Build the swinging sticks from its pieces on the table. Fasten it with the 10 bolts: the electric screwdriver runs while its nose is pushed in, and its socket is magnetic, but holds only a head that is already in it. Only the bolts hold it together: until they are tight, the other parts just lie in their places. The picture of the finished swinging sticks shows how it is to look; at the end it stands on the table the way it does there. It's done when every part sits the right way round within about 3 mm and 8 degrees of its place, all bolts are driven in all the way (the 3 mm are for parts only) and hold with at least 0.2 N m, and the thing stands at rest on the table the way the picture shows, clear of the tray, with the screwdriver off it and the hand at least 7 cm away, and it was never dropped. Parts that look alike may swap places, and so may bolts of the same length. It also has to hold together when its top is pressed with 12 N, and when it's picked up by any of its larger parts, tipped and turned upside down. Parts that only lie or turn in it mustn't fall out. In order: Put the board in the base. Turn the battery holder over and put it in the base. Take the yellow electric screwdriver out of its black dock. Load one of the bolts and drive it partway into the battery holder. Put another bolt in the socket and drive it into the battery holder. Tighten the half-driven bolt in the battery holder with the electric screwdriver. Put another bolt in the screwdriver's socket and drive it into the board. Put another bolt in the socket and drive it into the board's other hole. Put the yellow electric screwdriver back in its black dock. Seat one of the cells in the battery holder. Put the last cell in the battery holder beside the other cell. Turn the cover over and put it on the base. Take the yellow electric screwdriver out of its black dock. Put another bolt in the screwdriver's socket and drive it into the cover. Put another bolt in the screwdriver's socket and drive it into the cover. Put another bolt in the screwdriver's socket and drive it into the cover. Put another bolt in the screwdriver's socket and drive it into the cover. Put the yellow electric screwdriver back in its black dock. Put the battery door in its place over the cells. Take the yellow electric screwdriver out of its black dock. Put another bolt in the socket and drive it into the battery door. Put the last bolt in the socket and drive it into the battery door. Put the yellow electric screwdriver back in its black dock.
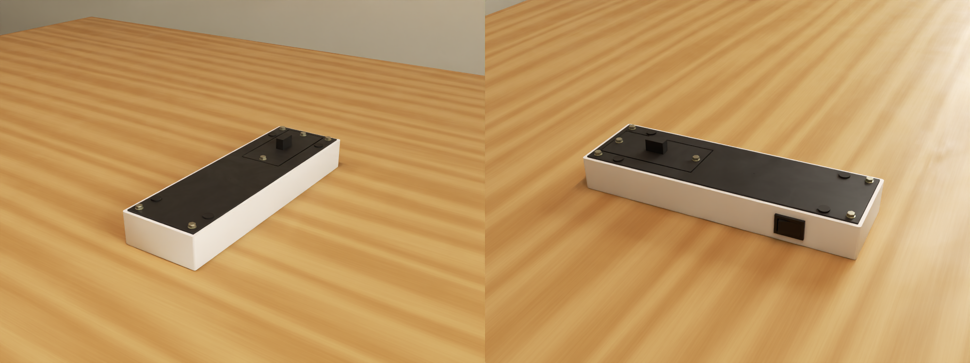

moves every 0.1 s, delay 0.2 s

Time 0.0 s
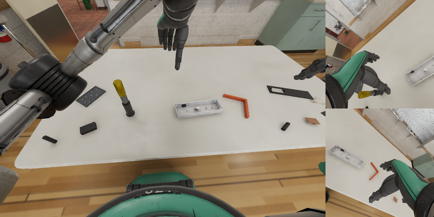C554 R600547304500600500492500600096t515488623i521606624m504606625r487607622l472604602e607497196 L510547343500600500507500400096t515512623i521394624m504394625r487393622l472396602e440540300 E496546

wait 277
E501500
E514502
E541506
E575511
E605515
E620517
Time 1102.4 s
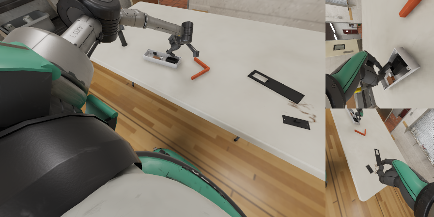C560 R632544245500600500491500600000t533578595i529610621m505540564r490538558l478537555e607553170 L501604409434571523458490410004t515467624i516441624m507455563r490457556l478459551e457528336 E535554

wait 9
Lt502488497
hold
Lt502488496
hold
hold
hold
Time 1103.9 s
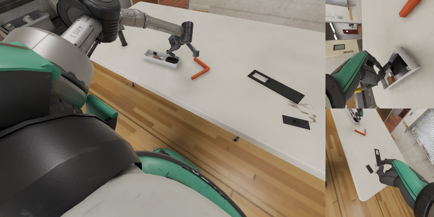C560 R632544245500600500491500600000t533578595i529610621m505540564r490538558l478537555e607553170 L501604409434571523458490410004t516467624i516441624m507455563r490457556l478459551e457528336 E535554

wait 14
L500501500t501490497i501509497
L500504500499500500500t501491498i501508498
L501507500497501499500t501492498i501507498
L501511500496502499500t501493498i501506498
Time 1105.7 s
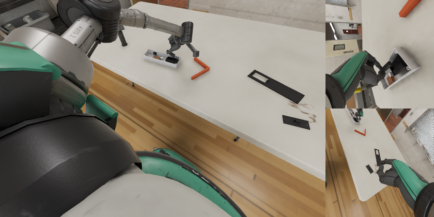C560 R632544245500600500491500600000t533578595i529610621m505540564r490538558l478537555e607553170 L501605409434571523458490410004t516467624i516440624m507455563r490457556l478459551e457528336 E535554

L501513500496502499500t500494498i501506498
L501512500t500495498i501505498
L501509500499501499500
L501506499
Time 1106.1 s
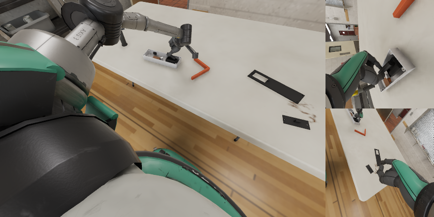C560 R632544245500600500491500600000t533578595i529610621m505540564r490538558l478537555e607553170 L501609409435573520456486411004t516467624i516440625m507455563r490457556l478459551e458530336 E535554

L500503500r500500501
L500501500m499500501
Li500505499l500500501
L500500500
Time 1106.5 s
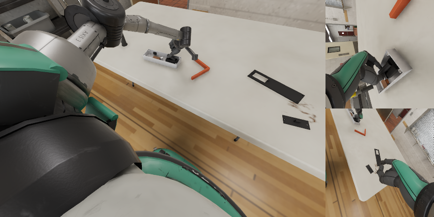C560 R632544245500600500491500600000t533578595i529610621m505540564r490538558l478537555e607553170 L502612409436574521455485412005t515467623i516440624m507455563r490457556l478459551e458531336 E535554

hold
Lt501495499
hold
hold
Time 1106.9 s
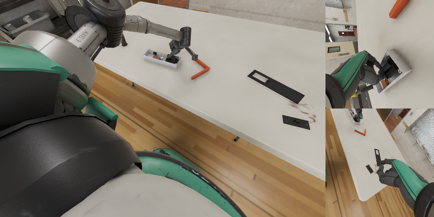C560 R632544245500600500491500600000t533578595i529610621m505540564r490538558l478537555e607553170 L502612409436574521455485412005t515467623i516439625m506455564r490457557l478459552e459532336 E535554

Lt500495499
hold
hold
hold
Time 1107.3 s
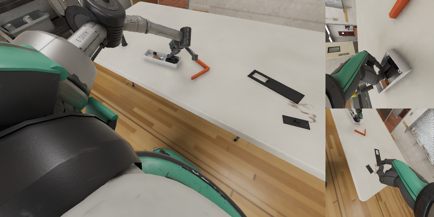C560 R632544245500600500491500600000t533578595i529610621m505540564r490538558l478537555e607553170 L502612409436574521455486412005t515467624i516439625m506455564r490457557l478459552e459532336 E535554

hold
hold
hold
hold
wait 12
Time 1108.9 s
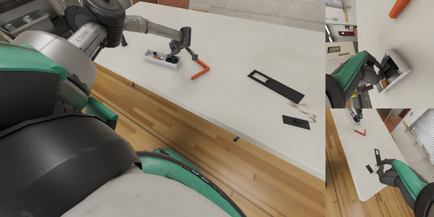C560 R632544245500600500491500600000t533578595i529610621m505540564r490538558l478537555e607553170 L502612409436574521455486412005t515467624i516439625m506455564r490457557l478459552e459532336 E535554

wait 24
Lt500496499i501505499m500500501r500500501
L500500500t500497499i501504499m500501502r500501501l501500501
L500501500499500500500t500498499i501503499m500501503r500501502l501501502
L501502499499500499500i500503499r500501502
L501502499499500498500t500498500m500500503r500501502l500501502
Li500502500
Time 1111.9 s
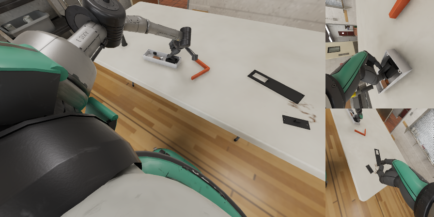C560 R632544245500600500491500600000t533578595i529610621m505540564r490538558l478537555e607553170 L502612409436574521455485412005t515467624i516439625m506456565r490458558l478459552e459532336 E535554

L500501500499500499500m500500502r500500502
L501500500499500499500l501500501
Li500503499m500500501r500500501
Lm500500501
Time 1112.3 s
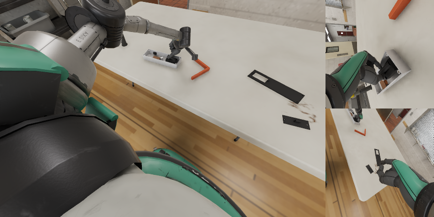C560 R632544245500600500491500600000t533578595i529610621m505540564r490538558l478537555e607553170 L502613409437575520455485412005t515468624i516439625m506456568r490459560l478460554e458532336 E535554

Ll500500501
L499500500m500500501r500500501
hold
hold
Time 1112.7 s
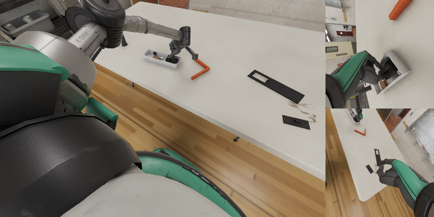C560 R632544245500600500491500600000t533578595i529610621m505540564r490538558l478537555e607553170 L502613409438576519455485412005t515468624i516439625m506457569r490459561l479460555e458532336 E535554

hold
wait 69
Li500502500
hold
Lt500497499
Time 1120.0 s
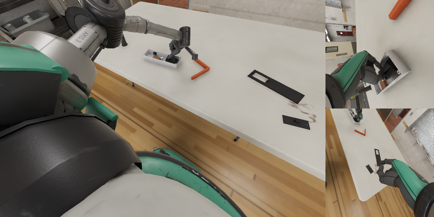C560 R632544245500600500491500600000t533578595i529610621m505540564r490538558l478537555e607553170 L502613409438576519455485412005t515468624i516439625m506457569r490459562l479460556e458532336 E535554

hold
Li500503499
hold
hold
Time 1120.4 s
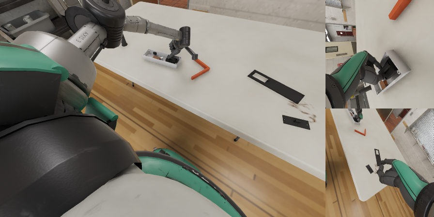C560 R632544245500600500491500600000t533578595i529610621m505540564r490538558l478537555e607553170 L502613409438576519455485412005t515467624i515439626m506457570r490459562l479460556e458532336 E535554

hold
hold
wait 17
Lt501497500
hold
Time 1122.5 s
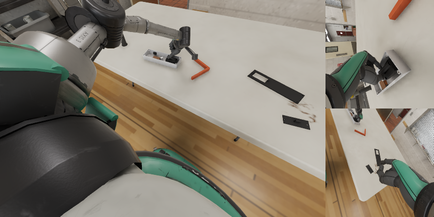C560 R632544245500600500491500600000t533578595i529610621m505540564r490538558l478537555e607553170 L502613409438576519455485412005t515467624i515439625m506457570r490459562l479460556e458532336 E535554

hold
Lt500498499i500502499
Lt500499500i500501500
Lt500501500i500499500
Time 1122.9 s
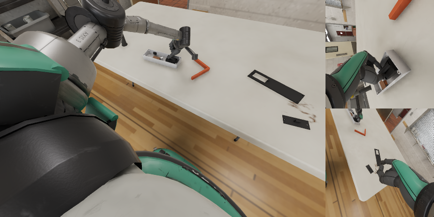C560 R632544245500600500491500600000t533578595i529610621m505540564r490538558l478537555e607553170 L502613409438576519455485412005t515467625i515439625m506457570r490459562l479460556e458532336 E535554

Lt500501500
Lt500502500i500498500
hold
Lm500500501
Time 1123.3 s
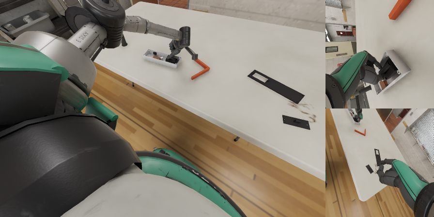C560 R632544245500600500491500600000t533578595i529610621m505540564r490538558l478537555e607553170 L502613409438576519455485412006t515469625i516438625m506457570r490459562l479460556e458532336 E535554

Lt500501500m500500502r500500502l500500502
L500499500i500499500m500500502l500501502
L500497500m500500502r500500502l500501502
L500494500m500500502
L500488499m500500502r500501501l500500501
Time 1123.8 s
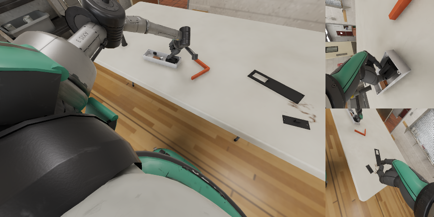C560 R632544245500600500491500600000t533578595i529610621m505540564r490538558l478537555e607553170 L502613409438576519455485412009t515470625i516437625m506457571r490459564l479460558e458532336 E535554

L500484500r500501501
L500483500
L499487500r500500501
L500492500
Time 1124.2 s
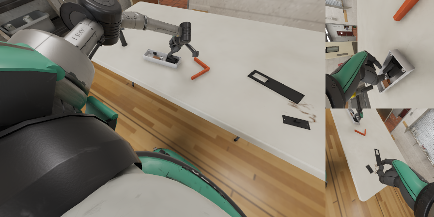C560 R632544245500600500491500600000t533578595i529610621m505540564r490538558l478537555e607553170 L502608409438576519455485412009t515470625i516436625m506457574r490460565l478461559e457530336 E535554

hold
hold
hold
hold
hold
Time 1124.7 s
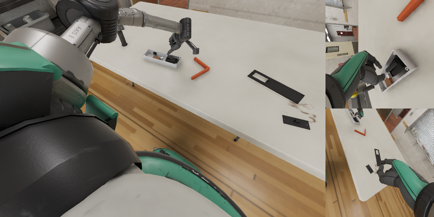C560 R632544245500600500491500600000t533578595i529610621m505540564r490538558l478537555e607553170 L502605409438576519455485412009t515470625i516436625m506457574r490460566l478461559e456528336 E535554

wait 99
L499500500500500499500
L499499500499500496500
L498499500498500492500t500499500i500501500
L497499500497499487500t500495499i500505499r500500499
L496499500496499484500t501491498i501509498m500500497r500500497l501500498
L496499500496500482500t501488497i501511497
